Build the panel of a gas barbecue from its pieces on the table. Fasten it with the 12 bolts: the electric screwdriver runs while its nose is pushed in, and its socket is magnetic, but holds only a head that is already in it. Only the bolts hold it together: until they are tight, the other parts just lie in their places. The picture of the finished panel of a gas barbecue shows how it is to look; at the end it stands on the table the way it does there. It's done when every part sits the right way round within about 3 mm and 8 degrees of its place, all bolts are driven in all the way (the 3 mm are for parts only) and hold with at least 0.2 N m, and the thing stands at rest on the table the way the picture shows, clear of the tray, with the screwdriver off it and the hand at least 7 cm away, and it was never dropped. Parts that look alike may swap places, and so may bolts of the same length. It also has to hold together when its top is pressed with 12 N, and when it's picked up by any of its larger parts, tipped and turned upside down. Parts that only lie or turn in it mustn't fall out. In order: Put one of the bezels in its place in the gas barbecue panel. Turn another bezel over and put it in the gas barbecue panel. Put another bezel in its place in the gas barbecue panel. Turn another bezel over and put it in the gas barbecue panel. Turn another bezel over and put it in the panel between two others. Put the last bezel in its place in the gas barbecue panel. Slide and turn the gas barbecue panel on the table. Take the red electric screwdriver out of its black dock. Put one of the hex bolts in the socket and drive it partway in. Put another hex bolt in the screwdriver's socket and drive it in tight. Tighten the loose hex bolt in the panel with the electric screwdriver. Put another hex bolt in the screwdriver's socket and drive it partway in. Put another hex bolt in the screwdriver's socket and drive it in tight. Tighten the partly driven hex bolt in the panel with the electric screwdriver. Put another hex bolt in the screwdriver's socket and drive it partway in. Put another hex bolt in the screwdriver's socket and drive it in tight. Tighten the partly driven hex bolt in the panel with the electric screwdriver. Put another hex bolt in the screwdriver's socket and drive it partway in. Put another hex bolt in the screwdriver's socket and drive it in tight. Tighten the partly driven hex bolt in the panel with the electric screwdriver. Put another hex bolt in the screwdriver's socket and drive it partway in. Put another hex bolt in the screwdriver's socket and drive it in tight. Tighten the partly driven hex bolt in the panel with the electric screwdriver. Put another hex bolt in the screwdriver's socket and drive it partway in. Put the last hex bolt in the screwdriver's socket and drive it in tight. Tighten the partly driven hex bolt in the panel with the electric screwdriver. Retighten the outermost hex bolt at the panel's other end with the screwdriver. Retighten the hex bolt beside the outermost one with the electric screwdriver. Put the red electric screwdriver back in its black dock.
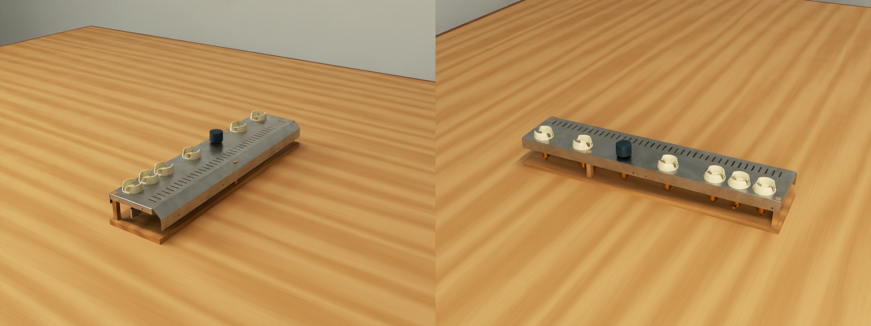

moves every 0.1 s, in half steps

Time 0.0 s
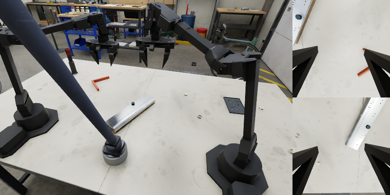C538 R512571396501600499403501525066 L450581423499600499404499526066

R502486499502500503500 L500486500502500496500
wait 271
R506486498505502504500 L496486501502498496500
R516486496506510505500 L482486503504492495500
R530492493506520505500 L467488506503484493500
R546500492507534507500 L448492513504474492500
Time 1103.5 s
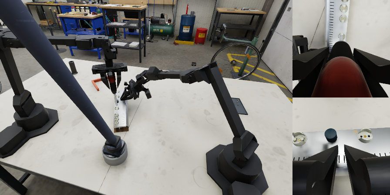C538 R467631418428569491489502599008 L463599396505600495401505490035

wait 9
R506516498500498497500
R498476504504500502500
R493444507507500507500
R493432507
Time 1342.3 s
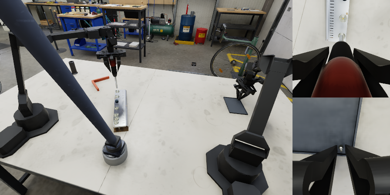C538 R646641430500600500507500600011 L458598437506600497401506491035

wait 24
R500492503
R500490503
R500490503504500499500
R500488503
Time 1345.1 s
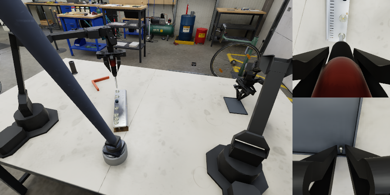C538 R646642430500600500507500600011 L458598437506600497401506491035

hold
R501484504
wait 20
R502482506503500498497
hold
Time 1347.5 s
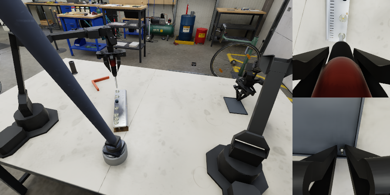C538 R645643429500600500507500600011 L458598437506600497401506491035

hold
R502482506503500498497
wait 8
R503474508505500496500
R504460512509500496500
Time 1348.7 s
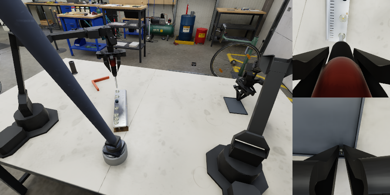C538 R645643429500600500508500600006 L458598437506600497401506491035

R503454510509502496500
R497454507508502497500
R492456503508504497500
R486462501505506496500
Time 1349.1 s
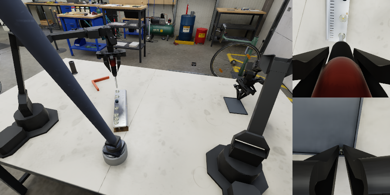C538 R645641429500600501509499600006 L458598437506600497401506491035

R483466500505508496500
R482468503506510495500
R485470503508508497500
R490474503508506497500
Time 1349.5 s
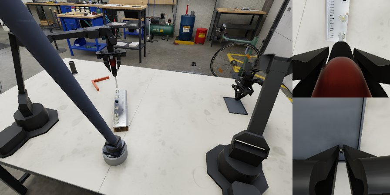C538 R642641428500600500514500599006 L458598437506600497401506491035

R494474505508504497500
R497474507
hold
R500470510
hold
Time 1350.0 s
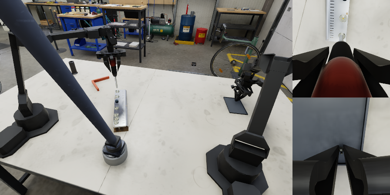C538 R641642427500600500515500599006 L458598437506600497401506491035

hold
hold
R500468510508500497505
hold
hold
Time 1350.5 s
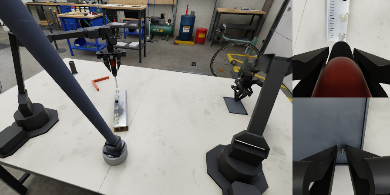C538 R641642427500600500515500599011 L458598437506600497401506491035

hold
hold
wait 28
R507474510506508495500
R517480507505518496500
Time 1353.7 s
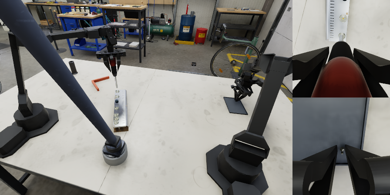C538 R641642427500600500515500599011 L458598437507600497401506491035

R525484507503522498500
R525484507503518498500
R522488506
R515492507503506498500
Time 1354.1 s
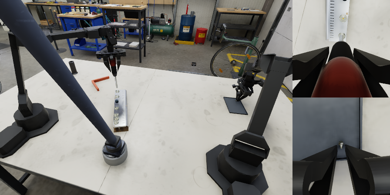C538 R643642427500600500526500597011 L458598437507600497401506491035

R507496507
R504500502502502499500
R503500500
hold
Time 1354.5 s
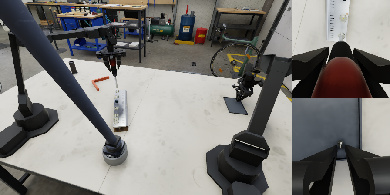C538 R644643427500600500527500596011 L458598437507600497401506491035

R503498500
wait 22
R504492502
R505482506503500498500
R504476509505500496489
hold
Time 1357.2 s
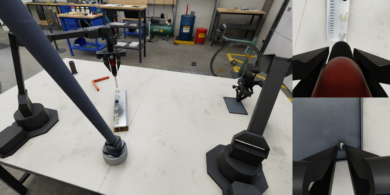C538 R644643427500600500527500596009 L458597437507600497401506491035

hold
R504476509
hold
hold
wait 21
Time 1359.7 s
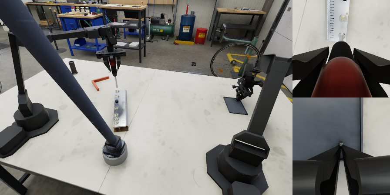C538 R644643427500600500527500596002 L458597437507600497401506491035

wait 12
R504474509 L502470499
R505466511508500497500 L504460495504498492500
R507454513509500496500 L508446487505494489500
R505446514 L513434471505488489500
R504440512 L522426452503480488500
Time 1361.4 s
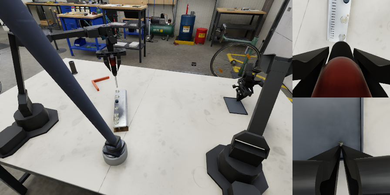C538 R644642427500600499527501596002 L458596436507600497401506487035

R493438510509498499500 L531418426503468488500
R477440506510496503500 L539416408502460486500
R455440503510494507500 L544416390499452486500
R434442501513490511500 L546420383498450487500
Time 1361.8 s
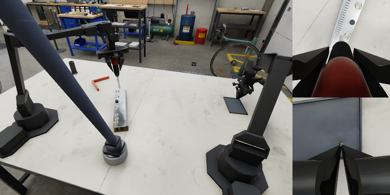C538 R641638427498600501526500597002 L464590423509600498407507465035

R410446498514488517500 L542434391497452490500
R390450498516486523500 L539450408499458491500
R376454496518484524500 L530462432500468493500
R369458493517484527500 L522470455498478494500
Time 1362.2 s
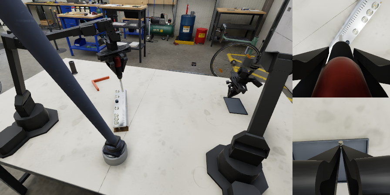C538 R626634425486599504519498598002 L470584407511599498419508442035

R365460491517484530500 L514476475
R363460490515486531500 L507478490501494494500
R364458489515486531500 L505480496
R361458489514488529500
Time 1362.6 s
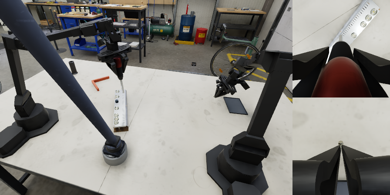C538 R602631423466594508510496599002 L471584404511599498422507438035

R360458487512486531500
R360460487512488531500
R362460486511488532500
R361460484511488532500
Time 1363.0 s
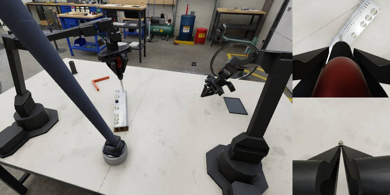C538 R580628420450587507504494600002 L471584404511599498422508438035

R361458484509490533500
R361456484508490531500
R361456484506490533500
R361458484505490531500
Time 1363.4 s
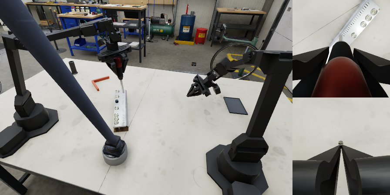C538 R558625417436577505499493600002 L471584404511599498422508438035

R361466484503490532500
R362474483499492530500
R362480483497494530500
R363482480494494529500
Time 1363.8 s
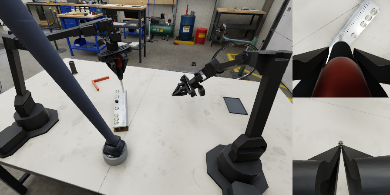C538 R537622415424566501496494600002 L471584404511599498422508438035

R362476483495494531500
R363468488498494531500
R362464493499494530500
R362462493498496528500
